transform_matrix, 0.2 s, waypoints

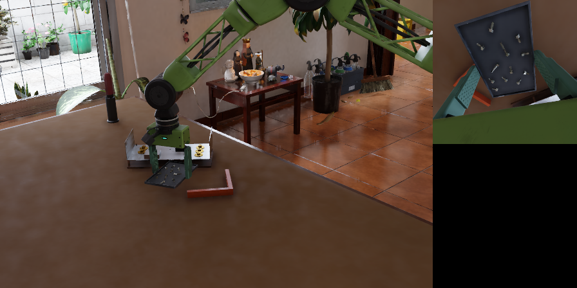R 1031 85 75, -1 0 -100, 99 -10 -1, 96. Base. Camera 483 1318 725, 29 -87 -39, -95 -30 -4
matrix: 0.105 0.994 -0.007 1.031 0.994 -0.105 0.002 0.085 0.002 -0.007 -1.000 0.075; gripper: 0.096
base: 0.000 0.000 0.000

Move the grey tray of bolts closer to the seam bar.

matrix: 0.035 0.999 -0.007 1.070 0.999 -0.035 0.002 0.076 0.002 -0.007 -1.000 0.067; gripper: 0.086
